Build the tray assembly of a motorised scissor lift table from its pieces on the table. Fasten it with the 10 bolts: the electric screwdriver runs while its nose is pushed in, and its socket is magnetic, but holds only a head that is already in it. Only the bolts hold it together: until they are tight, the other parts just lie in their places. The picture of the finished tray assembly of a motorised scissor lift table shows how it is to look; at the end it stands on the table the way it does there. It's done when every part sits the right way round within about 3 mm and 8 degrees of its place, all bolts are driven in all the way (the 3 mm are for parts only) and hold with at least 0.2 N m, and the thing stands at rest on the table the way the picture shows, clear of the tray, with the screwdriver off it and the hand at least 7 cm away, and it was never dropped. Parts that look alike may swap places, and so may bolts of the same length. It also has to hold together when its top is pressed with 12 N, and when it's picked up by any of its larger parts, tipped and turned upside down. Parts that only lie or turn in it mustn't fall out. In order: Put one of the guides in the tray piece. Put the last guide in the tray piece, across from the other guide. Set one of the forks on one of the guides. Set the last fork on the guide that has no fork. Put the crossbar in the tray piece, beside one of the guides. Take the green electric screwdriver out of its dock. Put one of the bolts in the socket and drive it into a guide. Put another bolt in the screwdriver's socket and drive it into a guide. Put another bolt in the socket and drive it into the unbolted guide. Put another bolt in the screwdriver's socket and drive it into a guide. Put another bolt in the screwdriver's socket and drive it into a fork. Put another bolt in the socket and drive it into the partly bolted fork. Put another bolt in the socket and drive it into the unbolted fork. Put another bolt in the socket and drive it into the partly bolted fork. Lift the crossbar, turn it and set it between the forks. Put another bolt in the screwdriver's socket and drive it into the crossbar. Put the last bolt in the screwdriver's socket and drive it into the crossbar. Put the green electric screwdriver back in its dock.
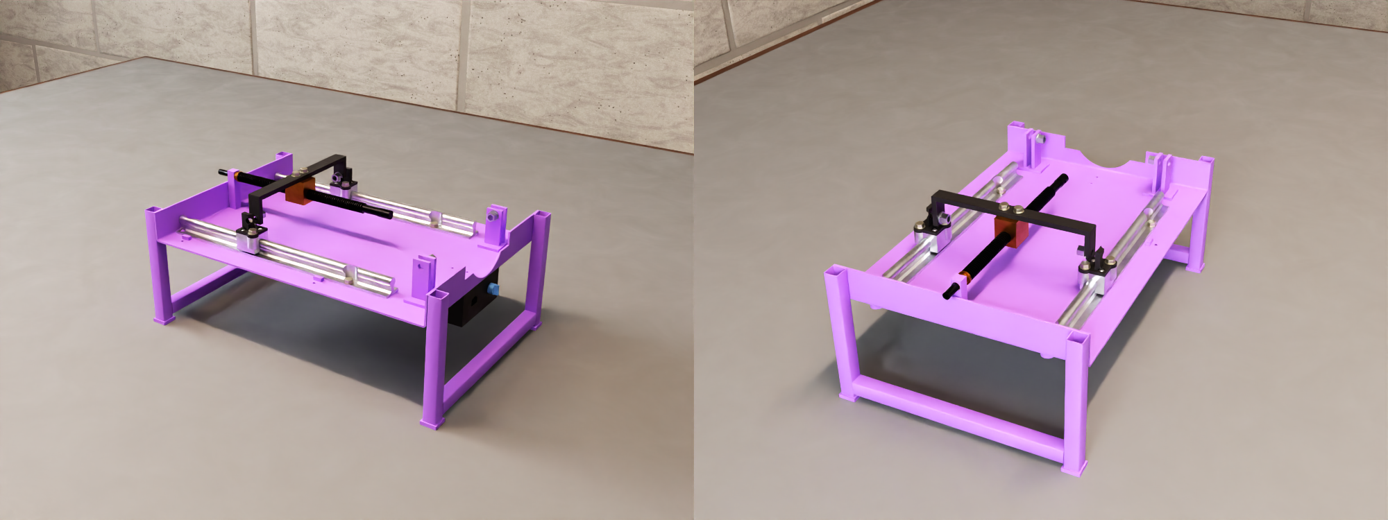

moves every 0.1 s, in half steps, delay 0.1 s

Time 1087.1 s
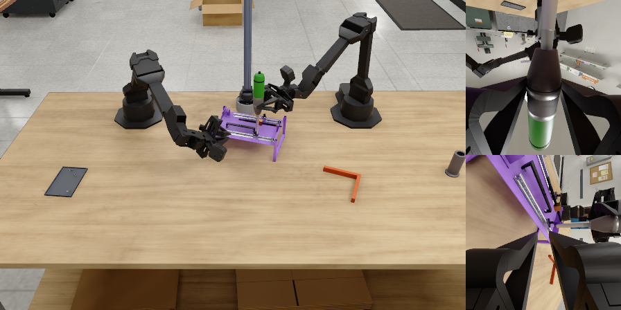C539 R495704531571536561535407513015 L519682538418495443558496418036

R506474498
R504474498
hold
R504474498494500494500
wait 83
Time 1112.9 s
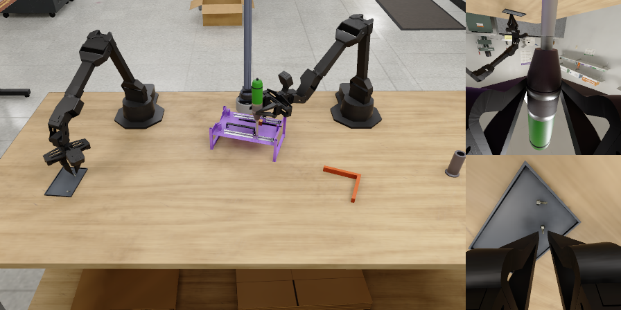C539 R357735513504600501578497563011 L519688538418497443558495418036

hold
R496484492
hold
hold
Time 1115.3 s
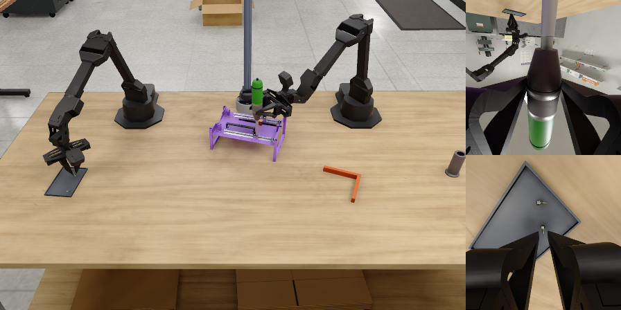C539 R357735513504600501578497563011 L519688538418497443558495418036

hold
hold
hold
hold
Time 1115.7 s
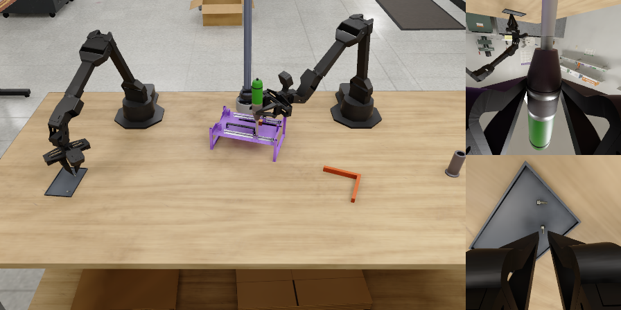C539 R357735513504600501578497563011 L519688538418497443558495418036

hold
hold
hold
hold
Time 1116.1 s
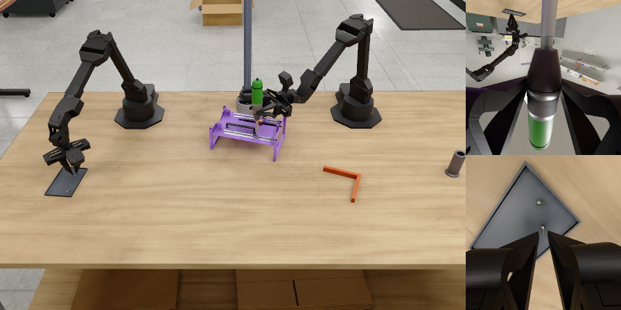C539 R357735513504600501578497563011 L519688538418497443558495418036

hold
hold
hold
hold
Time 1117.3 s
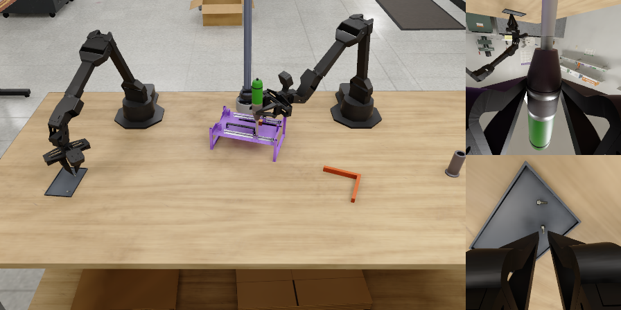C539 R357734513504600501578497563011 L519688538418497443558495418036

hold
hold
hold
hold
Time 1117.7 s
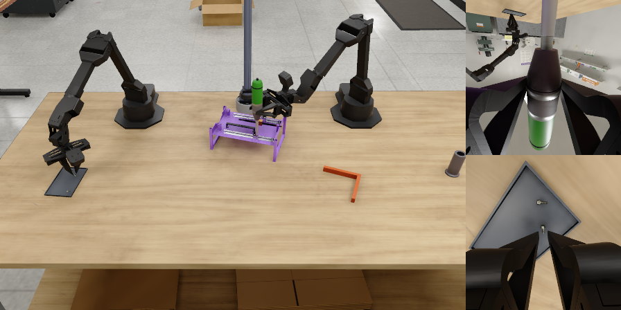C539 R357734513504600501578497563011 L519688538418497443558495418036

hold
hold
hold
hold
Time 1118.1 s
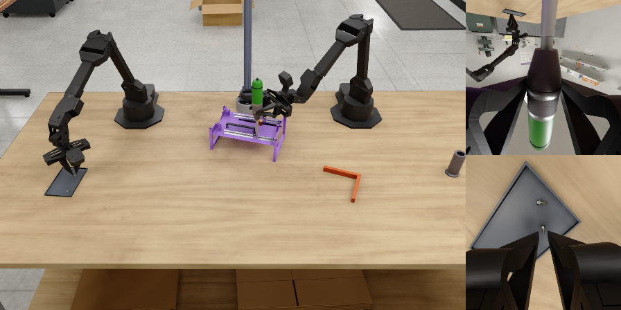C539 R357734513504600501578497563011 L519688538418497443558495418036

hold
hold
hold
hold
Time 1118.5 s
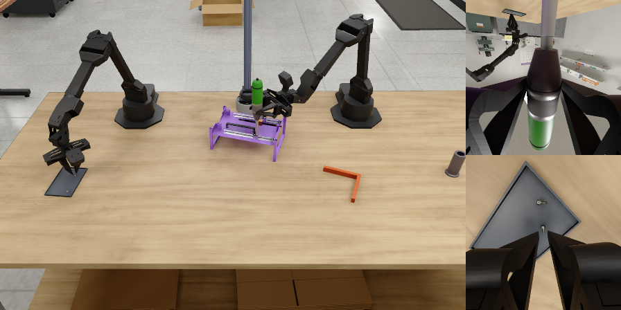C539 R357734513504600501577497563011 L519688538418497443558495418036

hold
hold
hold
hold
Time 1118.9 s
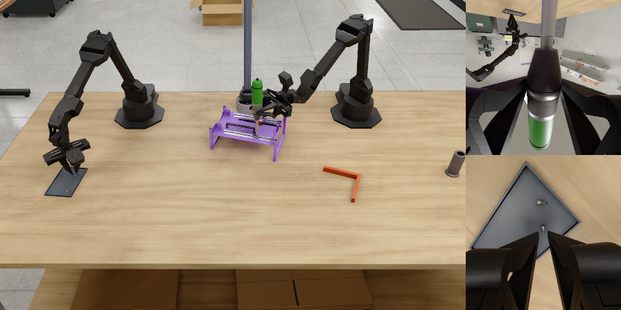C539 R357734513504600501577497563011 L519688538418497443558495418036

hold
hold
hold
hold
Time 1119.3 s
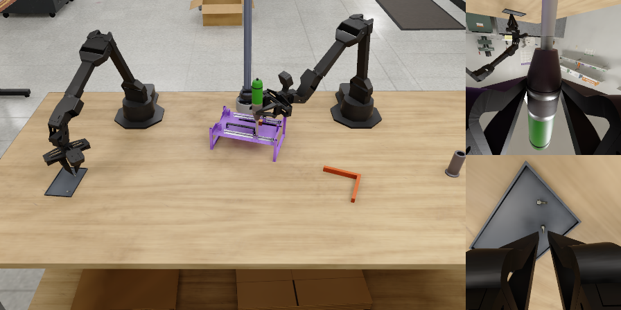C539 R357734513504600501577497563011 L519688538418497443558495418036

hold
hold
hold
hold
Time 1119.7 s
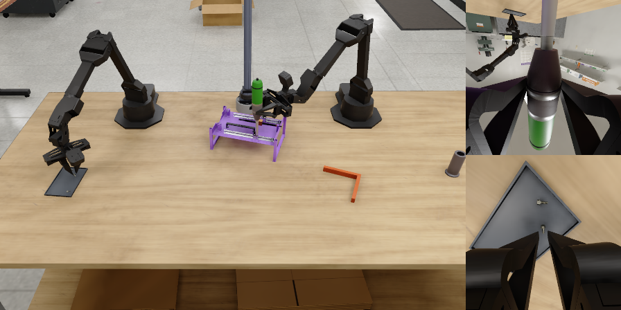C539 R357734513504600501577497563011 L519688538418497443558495418036

hold
hold
hold
hold
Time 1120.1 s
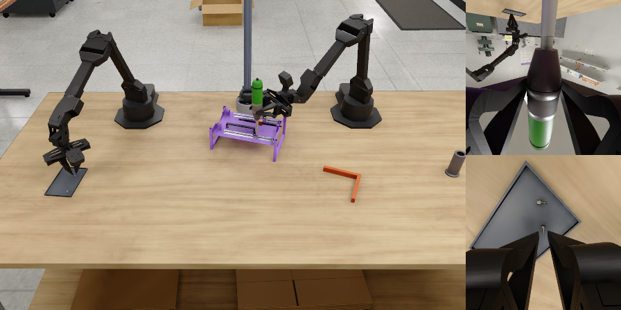C539 R357734513504600501577497563011 L519688538418497443558495418036

hold
hold
hold
hold
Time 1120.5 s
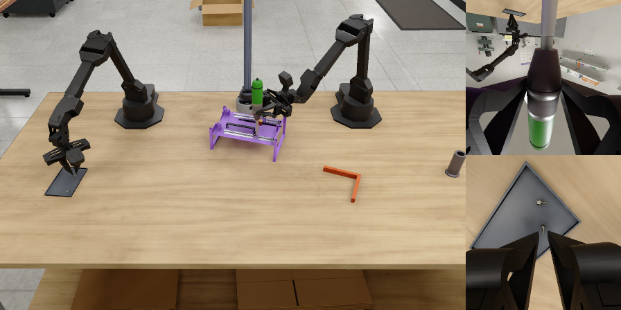C539 R357734513504600501577497563011 L519688538418497443557495418036

hold
hold
hold
hold
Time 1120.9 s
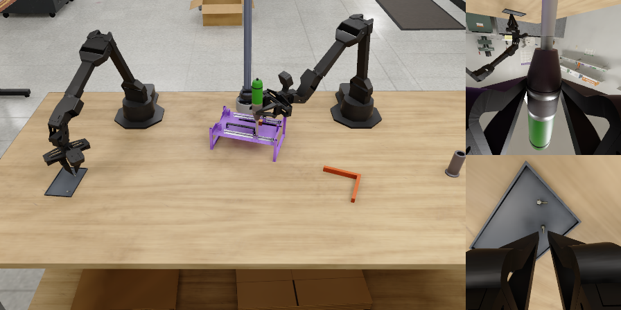C539 R357734513504600501577497563011 L519688538418497443557495418036

hold
hold
hold
hold
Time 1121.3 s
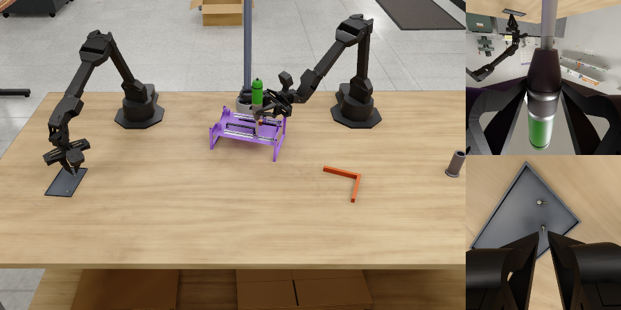C539 R357734513503600501577497563011 L519688538418497443557495418036

hold
hold
hold
hold
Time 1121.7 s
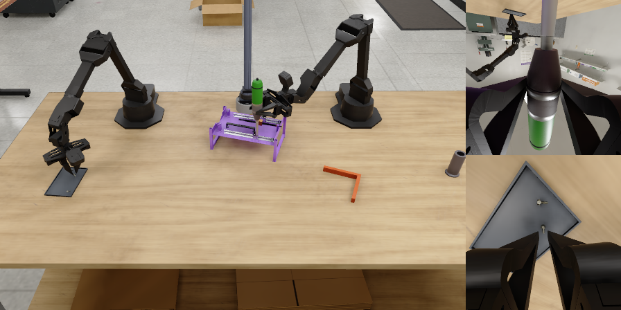C539 R357734513503600501577497563011 L519688538418497443557495418036

hold
hold
R496490494 L502496502500500500500
R496502496496500500500 L506438504492500512500
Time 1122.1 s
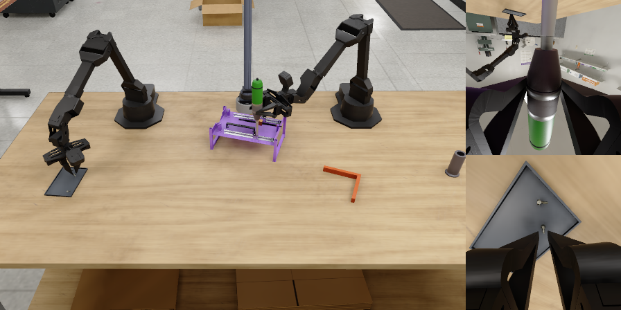C539 R357734513503600501577497563011 L519688538418497443557495418036

R496514498498500500500 L510392508487500520500
R496520500 L510392508487500520500
R498520500 L508402508
L504436504490500512500
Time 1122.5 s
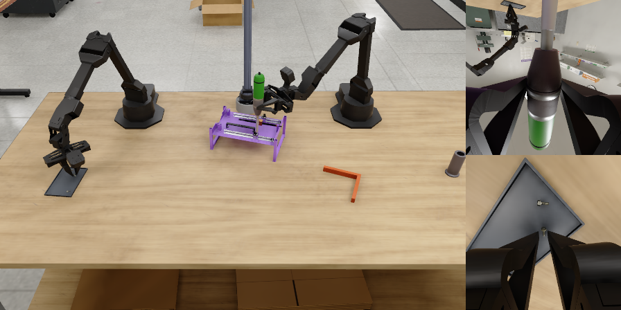C539 R356737513504600501577496563011 L520681539418492443558496418036

L500456502
L500458502
hold
L500460502494500508500
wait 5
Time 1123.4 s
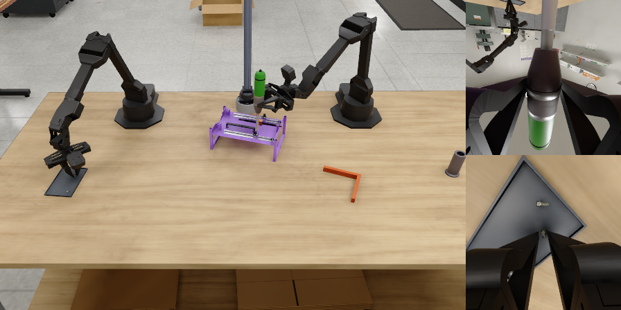C539 R356738513504600501577497563012 L520681539418492443558496418036

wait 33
R498494496
R498490494498500500488
hold
hold
hold
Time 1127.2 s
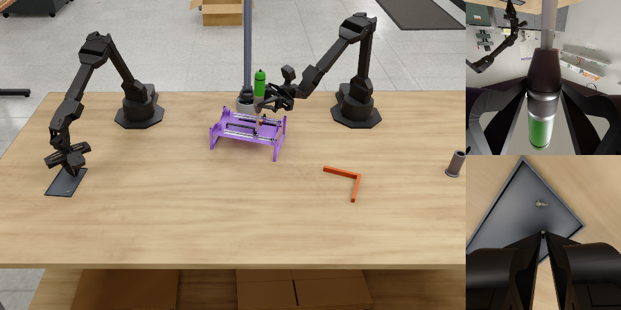C539 R357738513504600501577496563002 L520681539418492443558496418036

hold
hold
hold
hold
hold
hold
hold
hold
hold
hold
hold
hold
hold
hold
hold
hold
hold
hold
hold
hold
R496490494
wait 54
R496482492496500502500 L498454502
R496460490494500502500 L496434508492502510500
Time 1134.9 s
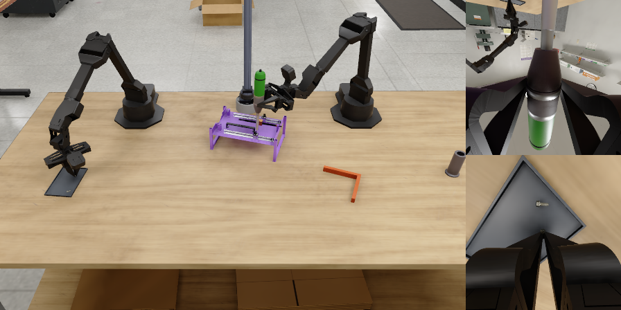C539 R357738513504600501577496563002 L520681539418492443558496418036

R498434488492500504500 L491414520492504512500
R506410490492496506500 L480398545492510514500
R520396493494488510500 L467390575492518514500
R548408510501476516500 L456394604494524512500
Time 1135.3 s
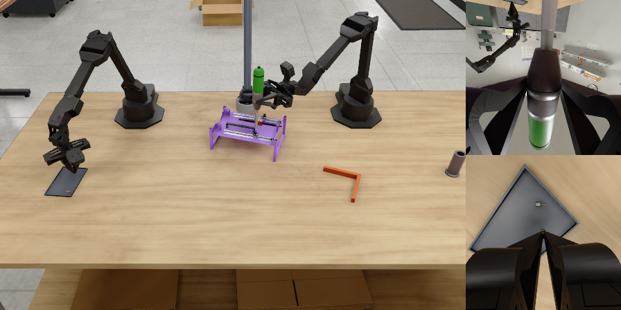C539 R357731513503600502576496564002 L517677543416492446555496416036

R573422526505464524500 L450398624494530510500
R596436543509450534500 L454398632496530510500
R608444552509438542500 L462398629496530510500
R610446558508430548500 L472402617496526512500
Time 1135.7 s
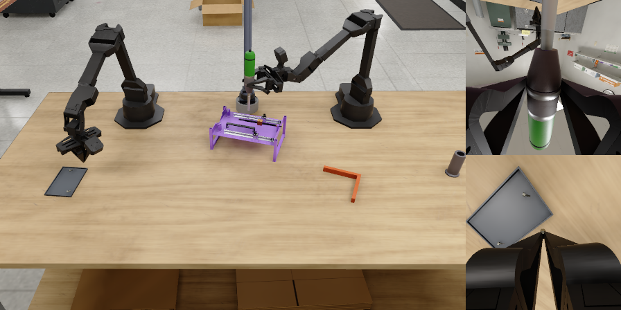C539 R368724518490599507563501578002 L510671560409494458542496409036

R606446554504424552500 L479406599496522512500
R600444547498420554500 L489416576496518512500
R593446535492418554500 L496422554496512512500
R593444523488416552500
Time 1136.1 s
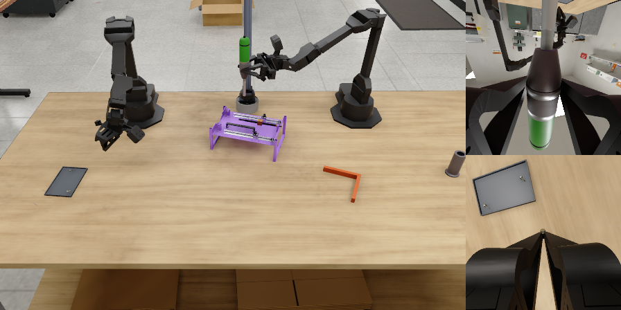C539 R388717527458591498517510598002 L505666577405496470530497405036

R595444515482416551500 L505436516
R600444509478416547500 L504446504496500512500
R608444506473416543500 L504454500
R616444506471414539500
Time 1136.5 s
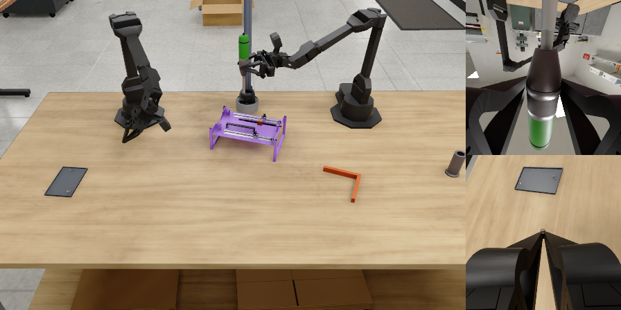C539 R404711530444576467468517593002 L505665578404496471529497404036

R624442510469414537500
R631444516467414531500
R635446523465416527500 L504456500496500510500
R637448529465418521500
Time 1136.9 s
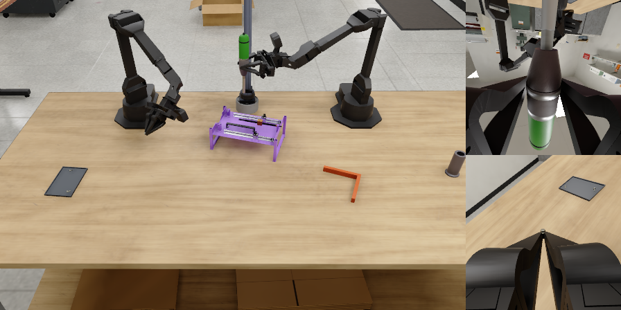C539 R425704532455558432426519565002 L505665578404496471529497404036

R637452537467422519500
R636454545468426515500
R634458555468428513500
R632468564470430511500
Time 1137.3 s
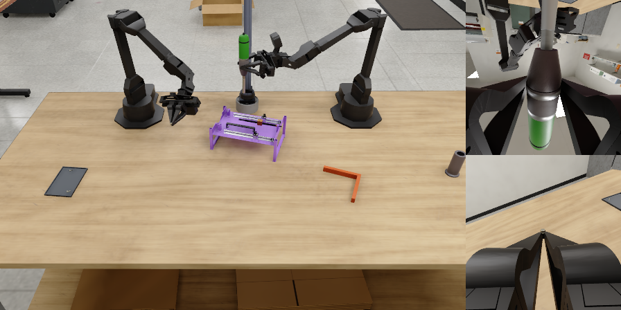C539 R446698539483541410405517526002 L505665578404496471529497404036

R631476572472432509500
R627484580474436509500
R623488586476438507500
R617490594478440505500
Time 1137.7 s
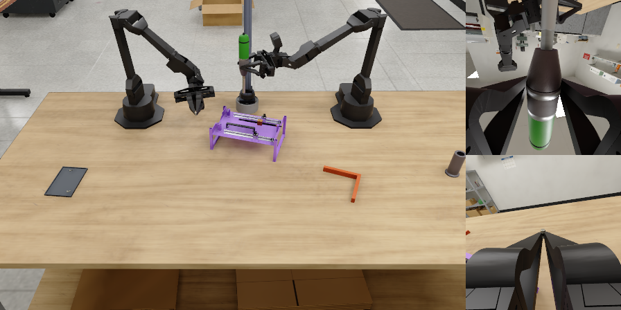C539 R466696551515528405402513488002 L505665578404496471529497404036

R612492600480440503500
R606496606480442503500
R600498613482442501500
R592502617484444501500
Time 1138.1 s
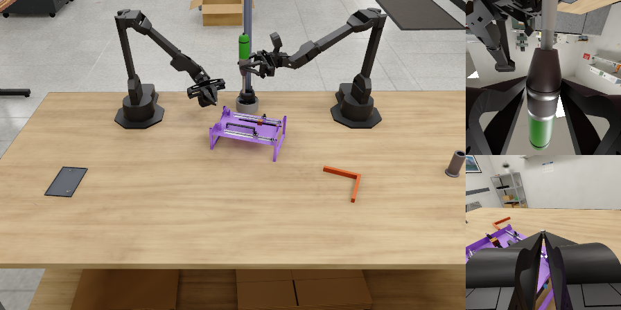C539 R483695567544519412410509457002 L505665578404496471529497404036

R584502613486448498500
R581498595488454498500
R578494567490464496500
R575488525494476496500
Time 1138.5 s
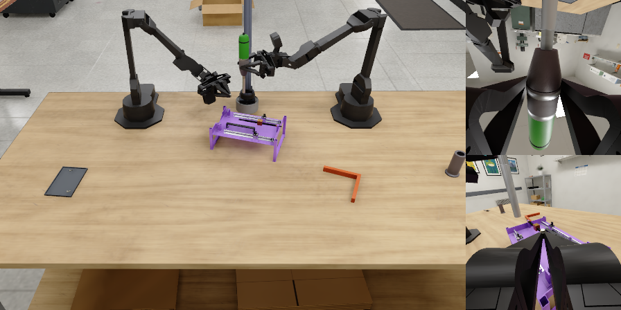C539 R494696582563514424423505437002 L505665578404496471529497404036

R570484492496486494500
R557484472
R543484467
R527486479
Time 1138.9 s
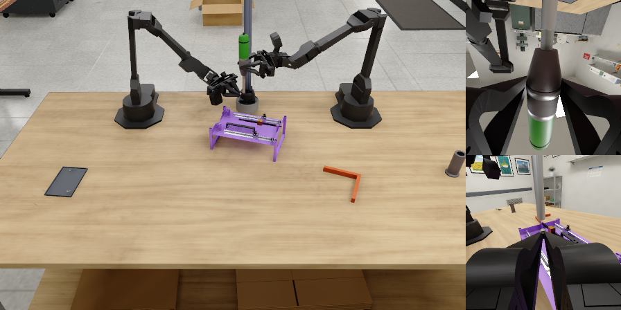C539 R505696581569512429428504431002 L505665578404496471529497404036

hold
R508484498
R506482502
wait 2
R504480500
